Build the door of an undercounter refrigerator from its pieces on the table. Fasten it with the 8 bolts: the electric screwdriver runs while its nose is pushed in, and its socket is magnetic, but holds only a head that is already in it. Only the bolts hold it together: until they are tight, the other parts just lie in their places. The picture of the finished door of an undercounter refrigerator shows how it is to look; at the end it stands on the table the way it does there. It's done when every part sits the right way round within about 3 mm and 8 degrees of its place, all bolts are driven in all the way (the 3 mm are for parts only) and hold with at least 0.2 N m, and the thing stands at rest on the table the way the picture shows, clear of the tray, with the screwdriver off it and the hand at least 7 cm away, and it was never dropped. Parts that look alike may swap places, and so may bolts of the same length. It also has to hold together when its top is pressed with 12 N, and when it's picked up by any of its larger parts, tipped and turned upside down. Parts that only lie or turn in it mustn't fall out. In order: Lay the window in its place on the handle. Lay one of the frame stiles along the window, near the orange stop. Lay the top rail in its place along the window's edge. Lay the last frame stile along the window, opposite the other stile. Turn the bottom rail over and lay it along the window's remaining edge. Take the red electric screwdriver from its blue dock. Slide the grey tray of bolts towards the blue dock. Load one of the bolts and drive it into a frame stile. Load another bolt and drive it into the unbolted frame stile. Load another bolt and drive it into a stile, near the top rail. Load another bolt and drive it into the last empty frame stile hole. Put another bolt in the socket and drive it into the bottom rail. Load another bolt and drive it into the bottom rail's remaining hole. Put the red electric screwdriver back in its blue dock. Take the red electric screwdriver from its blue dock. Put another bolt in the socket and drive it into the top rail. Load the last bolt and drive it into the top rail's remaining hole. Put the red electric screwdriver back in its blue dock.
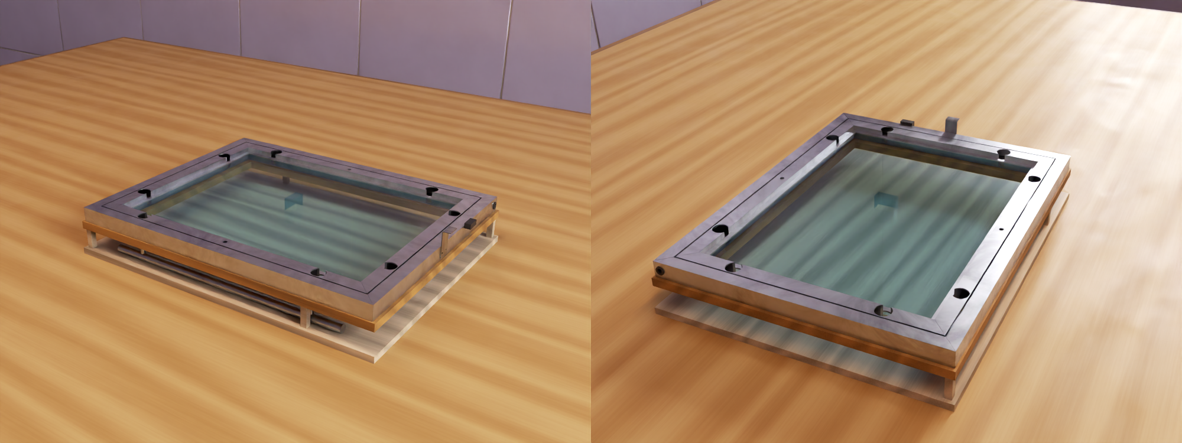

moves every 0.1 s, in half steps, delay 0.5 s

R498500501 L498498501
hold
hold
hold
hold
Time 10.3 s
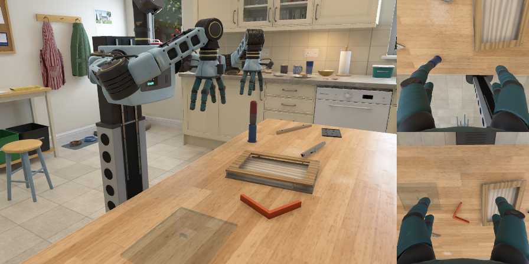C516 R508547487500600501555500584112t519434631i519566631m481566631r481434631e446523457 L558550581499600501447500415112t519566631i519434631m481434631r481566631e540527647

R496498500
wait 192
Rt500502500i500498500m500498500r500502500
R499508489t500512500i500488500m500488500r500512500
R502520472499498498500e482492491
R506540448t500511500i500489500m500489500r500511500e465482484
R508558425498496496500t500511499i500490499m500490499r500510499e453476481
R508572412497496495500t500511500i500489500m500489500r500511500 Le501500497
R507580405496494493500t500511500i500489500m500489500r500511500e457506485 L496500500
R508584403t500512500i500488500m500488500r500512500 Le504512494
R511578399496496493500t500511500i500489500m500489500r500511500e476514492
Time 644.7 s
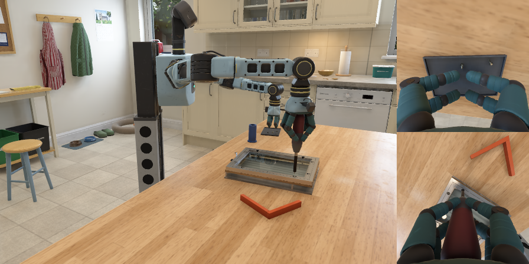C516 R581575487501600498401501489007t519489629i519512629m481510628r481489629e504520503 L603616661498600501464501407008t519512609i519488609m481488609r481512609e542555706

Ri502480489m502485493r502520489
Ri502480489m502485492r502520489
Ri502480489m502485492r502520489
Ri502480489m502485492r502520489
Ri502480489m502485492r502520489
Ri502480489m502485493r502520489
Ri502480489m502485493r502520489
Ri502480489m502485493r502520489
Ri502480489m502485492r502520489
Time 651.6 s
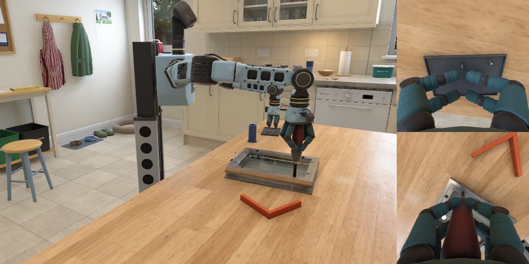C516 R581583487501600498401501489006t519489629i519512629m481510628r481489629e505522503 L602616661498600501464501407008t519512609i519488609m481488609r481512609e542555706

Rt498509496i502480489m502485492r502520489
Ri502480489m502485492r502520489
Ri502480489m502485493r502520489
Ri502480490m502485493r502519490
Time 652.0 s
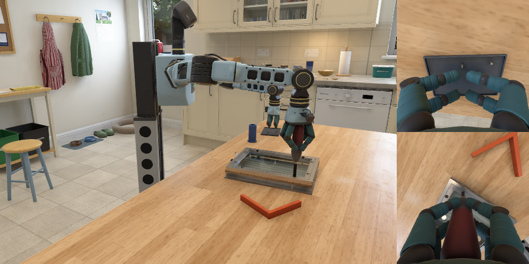C516 R581583487501600497401501489006t519489629i519512628m481510628r481489629e505522503 L602616661498600501464501407008t519512609i519488609m481488609r481512609e542555706

Rt499511496i502481490m502484493r502518490
Rt499510496i502480490m502485493r502519490
Ri502480490m502485493r502519490
Ri502480490m502485493r502520490
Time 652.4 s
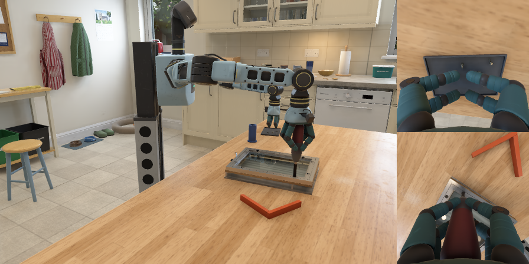C516 R581583487501600497401501489007t519489629i519512628m481510628r481489629e505522503 L602616661498600501464501407008t519512609i519488609m481488609r481512609e542555706

Ri502480490m502485493r502520490
Ri502480490m502485493r502519490
Ri502480490m502485493r502520490
Ri502480490m502485493r502520490
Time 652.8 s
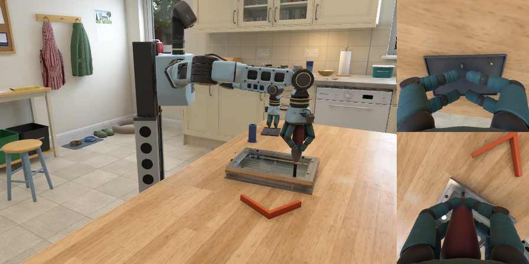C516 R581583487501600497401501489007t519489629i519512628m481510628r481489629e505522503 L602616661498600501464501407008t519512609i519488609m481488609r481512609e542555706

Ri502480490m502485493r502520490
Ri502480490m502485493r502520490
Ri502480490m502485493r502520490
Ri502480490m502485493r502520490
Ri502480490m502485493r502520490
Ri502480490m502485493r502520490
Ri502480490m502485493r502520490
Ri502480490m502485493r502520490
Ri502480490m502485493r502520490
Ri502480490m502485493r502520490
Ri502480490m502485493r502520490
Ri502480490m502485493r502520490
Ri502480490m502485493r502520490
Ri502480490m502485493r502520490
Ri502480490m502485493r502520490
Ri502480490m502485493r502520490
Ri502480490m502485493r502520490
Ri502480490m502485493r502520490
Ri502480490m502485493r502520490
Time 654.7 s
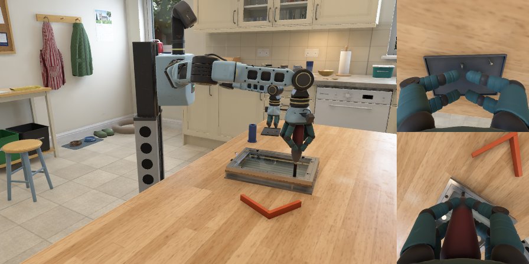C516 R581583487501600497401501489007t519489629i519512628m481510628r481489629e505522503 L602616661498600501464501407008t519512609i519488609m481488609r481512609e542555706

Ri502480490m502485493r502520490
Ri502480490m502485493r502520490
Ri502480490m502485493r502520490
Ri502480490m502485493r502520490
Ri502480490m502485493r502520490
Ri502480490m502485493r502520490
Ri502480490m502485493r502520490
Ri502480490m502485493r502520490
Ri502480490m502485493r502520490
Ri502480490m502485493r502520490
Ri502480490m502485493r502520490
Ri502480490m502485493r502520490
Ri502480490m502485493r502520490
Ri502480490m502485493r502520490
Ri502480490m502485493r502520490
Ri502480490m502485493r502520490
Ri502480490m502485493r502520490
Ri502480490m502485493r502520490
Ri502480490m502485493r502520490
Ri502480490m502485493r502520490
Ri502480490m502485493r502520490
Ri502480490m502485493r502520490
Ri502480490m502485493r502520490
Ri502480490m502485493r502520490
Ri502480490m502485493r502520490
Ri502480490m502485493r502520490 L498502501
R498502501i502480490m502485493r502520490 L498514501500496500500
R498496501i502480490m502485493r502520490 L498524501
R498490501i502480490m502485493r502520490 L497528499499494498500
R497482499i502480490m502485493r502520490 L497526499e500504496
R497470499i502480490m502485493r502520490 L498522501
R497454504i502480490m502485493r502520490 L497518504
R494440516501498497500i502480490m502485493r502520490
R493440535501492497500i502480490m502485493r502520490
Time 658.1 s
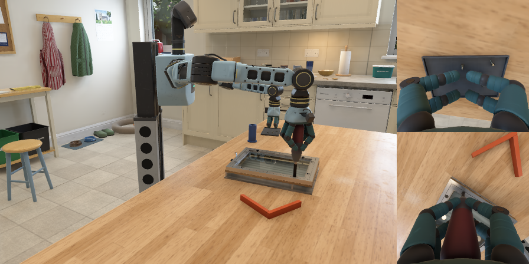C516 R581583487501600498401501489007t519489629i519512628m481510628r481489629e505522503 L602618661498600501466501406008t519512609i519488609m481488609r481512609e542555705

R491450563503484496500i502480490m502485493r502520490
R489462588503476496500i502480489m502485492r502520489 Lt500500501
R488470608504470494500i502480489m502485492r502520489
R488474622505466493500i502480490m502485493r502520490
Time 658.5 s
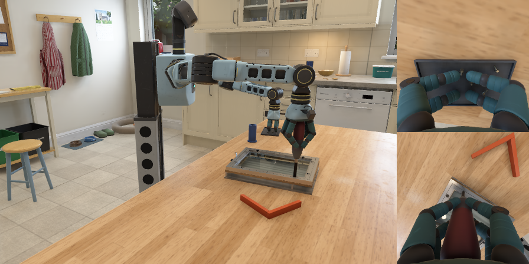C516 R581579487501600498401500489007t519489629i519512629m481510628r481489629e505521503 L603622660499600501467501406008t519512609i519488609m481488609r481512609e542556705

R487474629505464493500i502480490m502485493r502520490
R486476631506464495500i502480489m502485493r502520489
R487476629506464495500i502480489m502485493r502520489
R488476626508464494500i502480489m502485492r502520489
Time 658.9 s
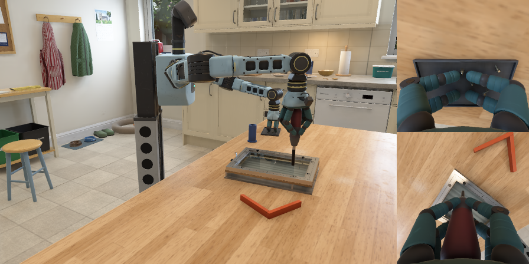C516 R580571495503600499402503482007t519489629i519512629m481510628r481489629e501520502 L602623661499600501467501406008t519512609i519488609m481488609r481512609e542556705

R490474625508462494500i502480490m502485493r502520490
R493474626508462494500i502480490m502485493r502520490e527476514 Li500499501
R492474629508462494500i502480489m502485492r502520489 Lt500500501
R489474632507464492500i502480489m502485492r502520489
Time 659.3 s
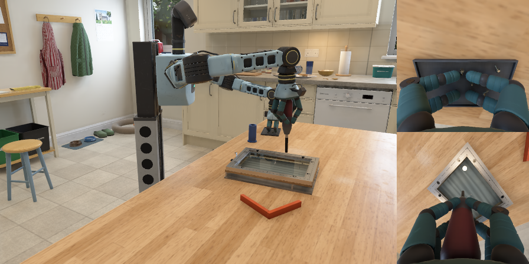C516 R579567516507600502408508463007t519489629i519512629m481510628r481489629e499520501 L602623661499600501467501406007t519512609i519488609m481488609r481512609e542556705

R486474631507464492500i502480489m502485492r502520489
R486474631505464493500i502480489m502485493r502520489e544470530
R487474629506464495500i502480489m502485493r502520489 Lt500501501
R487472629506464495500i502480489m502485493r502520489
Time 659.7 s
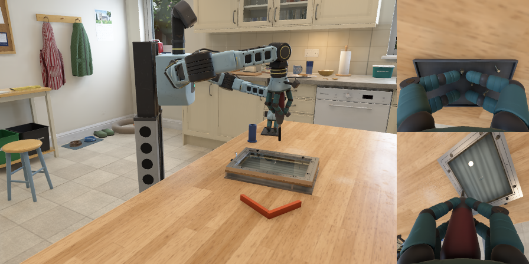C516 R577563537510599507418512444007t519489629i519512629m481510628r481489629e502518503 L602623660499600501467501406007t519512609i519488609m481488609r481512609e542556705

R488472626508464494500i502480489m502485492r502520489
R489474619507466492500i502480489m502485492r502520489e547470546 Li500499501
R490480603506470495500i502480489m502485492r502520489
R490482580505478496500i502480489m502485492r502520489
